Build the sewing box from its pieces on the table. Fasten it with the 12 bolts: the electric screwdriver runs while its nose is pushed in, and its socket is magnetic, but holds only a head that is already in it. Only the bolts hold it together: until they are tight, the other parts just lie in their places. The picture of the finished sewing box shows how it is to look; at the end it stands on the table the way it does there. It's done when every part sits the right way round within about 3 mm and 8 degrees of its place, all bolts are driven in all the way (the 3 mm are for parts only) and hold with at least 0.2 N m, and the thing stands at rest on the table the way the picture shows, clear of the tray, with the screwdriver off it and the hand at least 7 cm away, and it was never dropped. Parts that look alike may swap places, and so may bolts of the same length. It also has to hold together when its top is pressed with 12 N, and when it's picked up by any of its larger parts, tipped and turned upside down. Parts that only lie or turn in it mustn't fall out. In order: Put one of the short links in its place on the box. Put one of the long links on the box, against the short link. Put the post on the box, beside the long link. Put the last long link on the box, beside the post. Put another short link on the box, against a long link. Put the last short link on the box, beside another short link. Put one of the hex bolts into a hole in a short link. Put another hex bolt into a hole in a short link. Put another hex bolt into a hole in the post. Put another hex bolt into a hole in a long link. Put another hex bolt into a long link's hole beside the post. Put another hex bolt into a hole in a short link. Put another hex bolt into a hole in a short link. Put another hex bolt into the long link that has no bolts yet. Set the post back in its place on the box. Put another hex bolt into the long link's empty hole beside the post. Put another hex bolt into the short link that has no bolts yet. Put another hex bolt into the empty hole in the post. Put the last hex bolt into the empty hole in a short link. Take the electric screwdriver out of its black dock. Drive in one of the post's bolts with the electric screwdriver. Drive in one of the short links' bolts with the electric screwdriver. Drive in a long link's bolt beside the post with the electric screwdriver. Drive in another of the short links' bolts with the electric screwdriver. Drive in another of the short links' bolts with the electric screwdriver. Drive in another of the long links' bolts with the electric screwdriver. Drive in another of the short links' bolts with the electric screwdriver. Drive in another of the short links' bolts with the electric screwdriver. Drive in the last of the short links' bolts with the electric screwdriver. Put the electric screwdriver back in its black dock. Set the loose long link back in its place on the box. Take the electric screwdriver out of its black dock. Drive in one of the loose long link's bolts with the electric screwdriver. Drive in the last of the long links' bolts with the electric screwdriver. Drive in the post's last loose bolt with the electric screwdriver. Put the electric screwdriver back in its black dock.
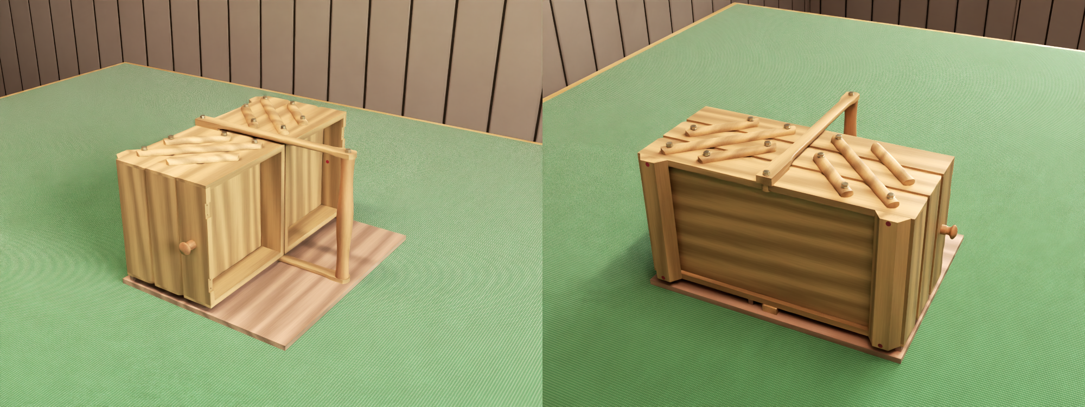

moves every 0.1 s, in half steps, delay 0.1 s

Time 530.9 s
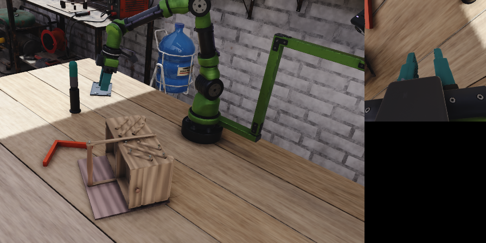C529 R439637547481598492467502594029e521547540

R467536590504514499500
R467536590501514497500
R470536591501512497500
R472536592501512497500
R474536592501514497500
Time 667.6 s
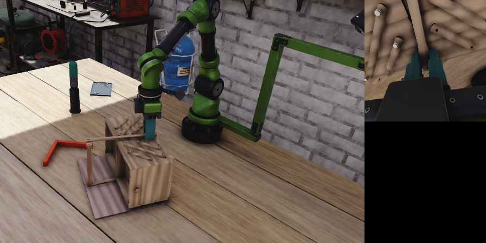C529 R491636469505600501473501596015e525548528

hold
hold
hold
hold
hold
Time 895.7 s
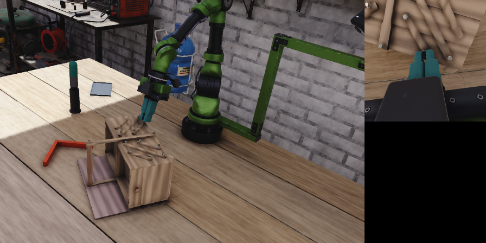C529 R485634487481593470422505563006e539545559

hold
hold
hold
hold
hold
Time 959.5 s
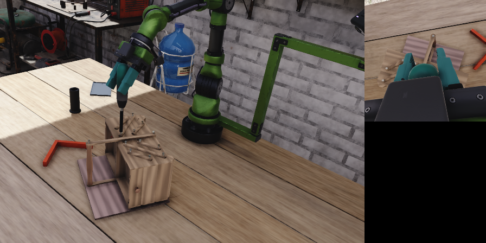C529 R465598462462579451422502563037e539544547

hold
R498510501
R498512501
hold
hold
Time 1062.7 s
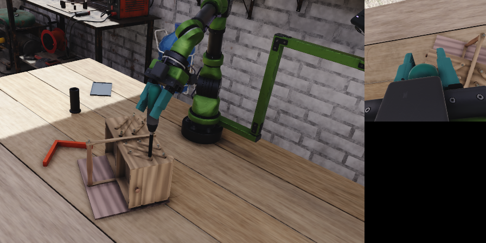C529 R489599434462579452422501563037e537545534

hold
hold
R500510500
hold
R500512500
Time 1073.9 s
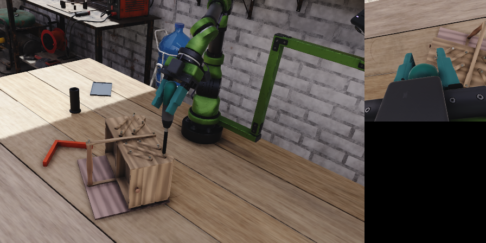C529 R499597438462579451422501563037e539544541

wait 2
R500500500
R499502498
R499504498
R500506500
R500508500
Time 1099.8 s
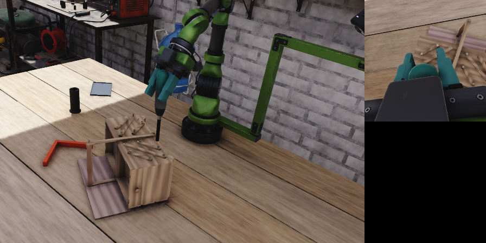C529 R492594450462579451422501563037e541544550

R436496556
R441498552
R451500545
R468504531
R483510518
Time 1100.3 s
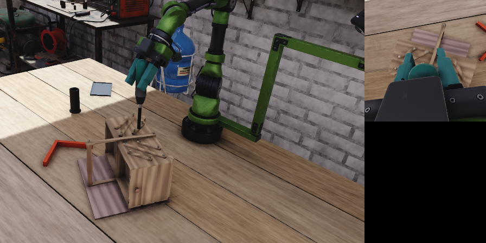C529 R477594463462579451422501563037e542544555

R494510508
hold
hold
hold
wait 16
R500502500
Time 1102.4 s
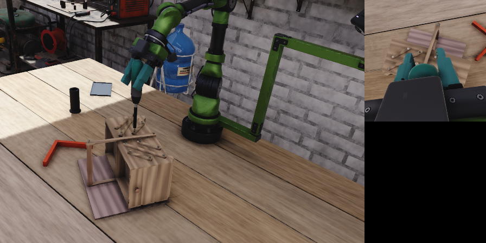C529 R475596466462579451422501563037e542545556

R502504499
R502504499
R502502499
R500502500
R500502500
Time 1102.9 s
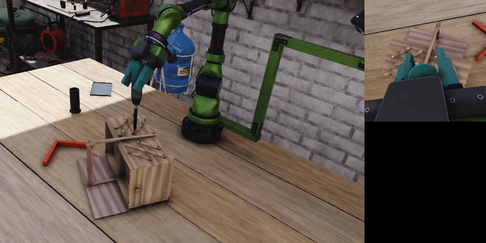C529 R475597466462579451422501563037e542545556

R501504502
hold
R498502501
R496500501
R496500501
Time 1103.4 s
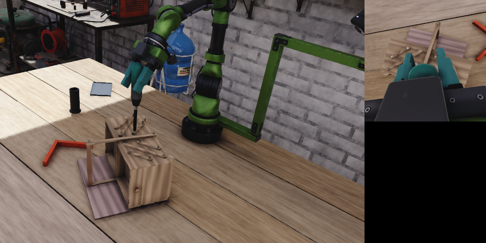C529 R475598466462579451422501563037e542545556

hold
R498500501
hold
hold
R502498499
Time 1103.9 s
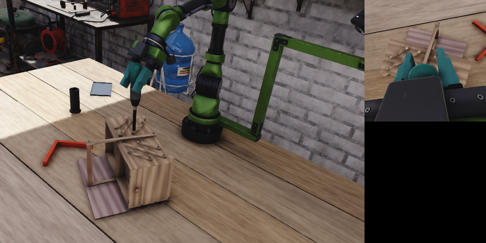C529 R474598466462579452422501563037e542544556

hold
hold
hold
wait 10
R500500500
R502502499
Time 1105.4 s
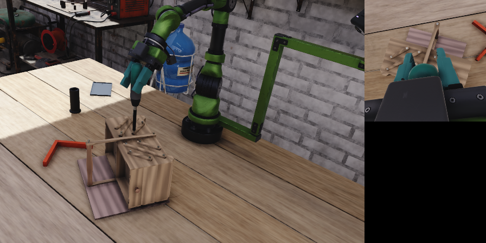C529 R474598466462579452422501563037e542544556

hold
R500504500
hold
R500506500
R500508500
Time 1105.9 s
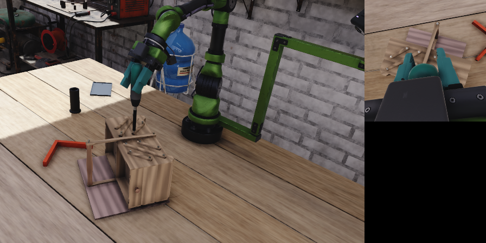C529 R474598466462579452422501563037e542544556

R500508500
R500508500
hold
R500510500
hold
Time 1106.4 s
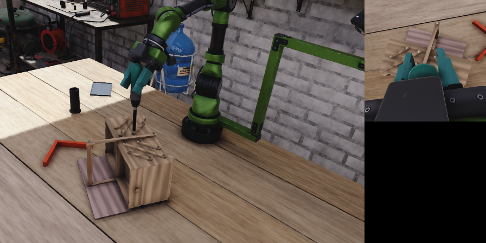C529 R474598466462579452422501563037e542544556

R500510500
R499510498
hold
hold
R500510500
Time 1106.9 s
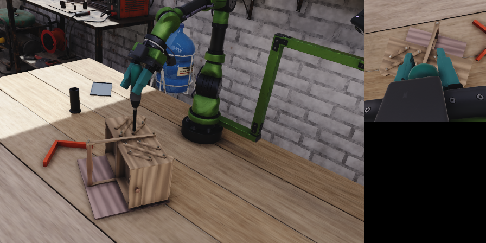C529 R474599466462579452422501563037e542544555

hold
R500510500
hold
hold
R500510500
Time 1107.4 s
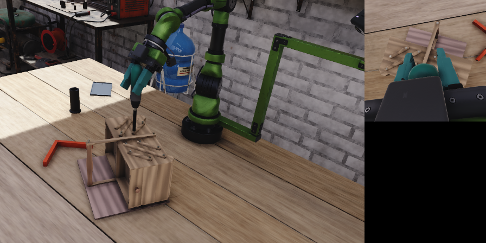C529 R474599466462579452422501563037e542544556

hold
hold
R500510500
hold
hold
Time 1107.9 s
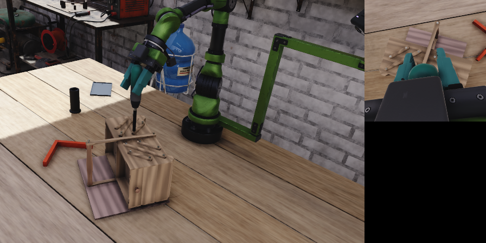C529 R474599466462579451422501563037e542544556

R500510500
hold
hold
hold
hold
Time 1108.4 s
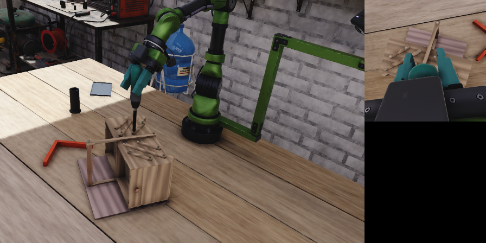C529 R474599466462579451422501563037e542544556

R500510500
hold
R500512500
hold
hold
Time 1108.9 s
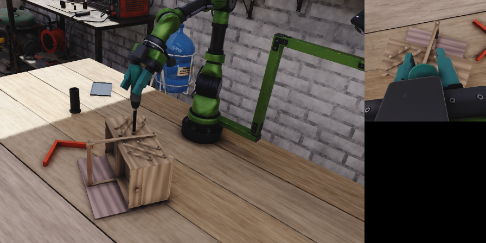C529 R474600466462579451422501563037e542544556

hold
hold
hold
hold
hold
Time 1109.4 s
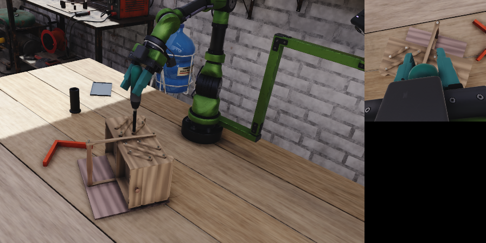C529 R474600466462579451422501563037e542544556

hold
hold
hold
R501510502
hold
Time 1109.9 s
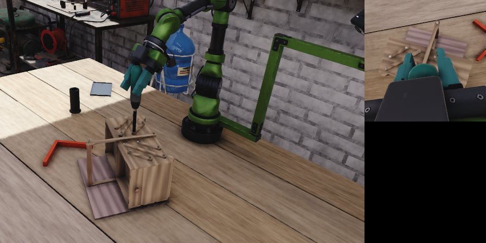C529 R474600466462579451422501563037e542544556

R500510500
hold
hold
R500510500
hold
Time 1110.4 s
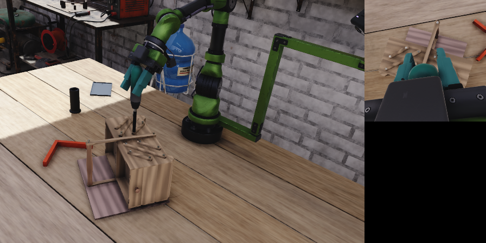C529 R474600466462579451422501563037e542544556

R500512500
hold
hold
hold
hold
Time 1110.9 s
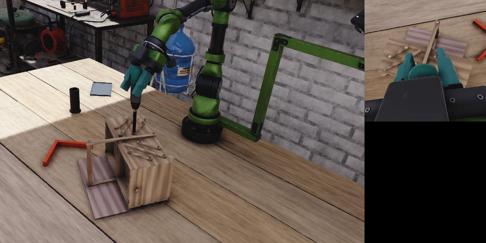C529 R474600466462579451422501563037e542544556

hold
R500510500
hold
hold
hold
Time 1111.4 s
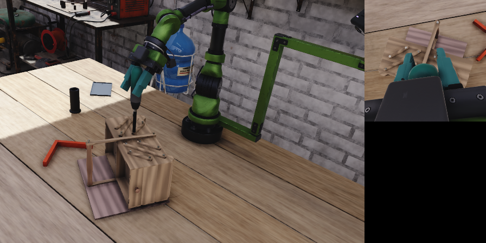C529 R474600466462579451422501563037e542544556

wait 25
R500504500
R499496498
R499492498
R500492500
R500488500e494500506
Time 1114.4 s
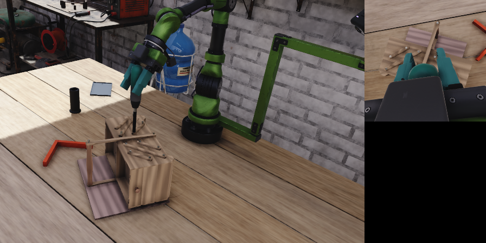C529 R474599466462579452422501563037e542544555

R500484500
R501478504
R503476510
R510478524
R517488547
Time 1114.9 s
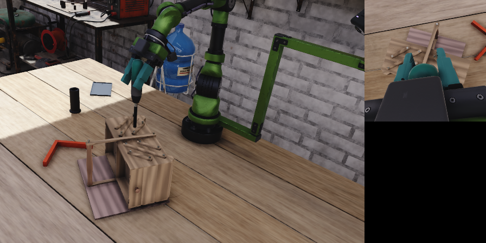C529 R475595467462579451422501563037e542545557

R522498556
R521500554
R514504538
R506510519
R502510508
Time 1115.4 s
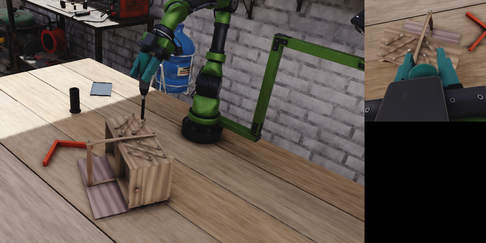C529 R479595479462579451422501563037e547548570

hold
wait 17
R500500500
R502502499
R500504500
R500502500
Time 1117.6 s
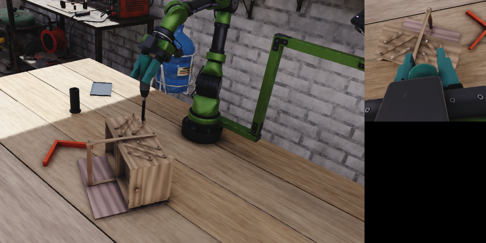C529 R480596480462579451422501563037e547548570

R501502502
hold
R500500500
R500502500
hold
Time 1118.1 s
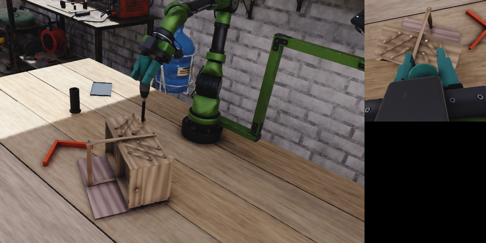C529 R479597480462579451422501563037e547548570

R503504501
R502504499
R502506499
R500504500
R500506500
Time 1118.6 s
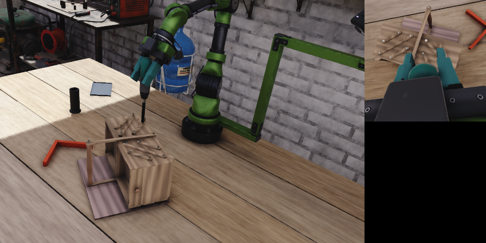C529 R480598480462579452422501563037e547548570

hold
R500506500
R500508500
hold
R502508499
R502510499
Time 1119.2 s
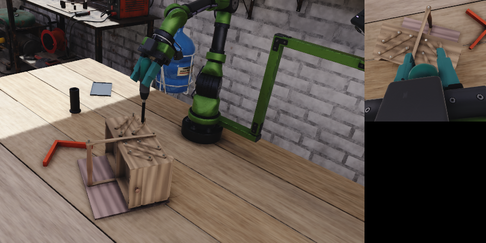C529 R479598480462579452422501563037e547548570

hold
R500510500
hold
hold
hold
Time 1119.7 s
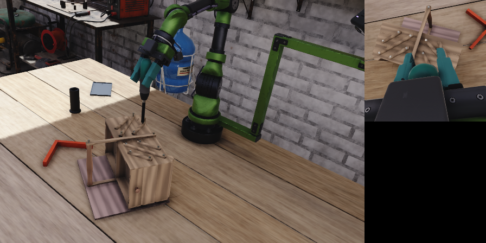C529 R480599480462579451422501563037e547548570

hold
hold
hold
hold
hold
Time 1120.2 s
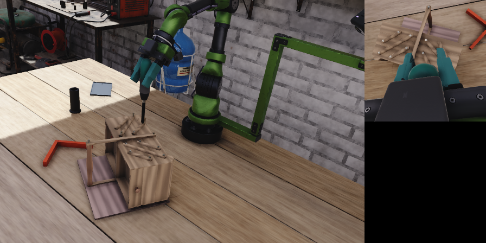C529 R480599480462579452422501563037e547548570

hold
R500510500
R500512500
hold
hold
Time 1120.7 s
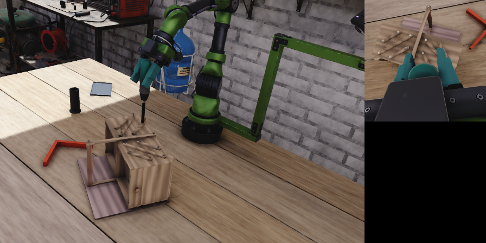C529 R480599480462579451422501563037e547548570

R500510500
hold
hold
hold
hold
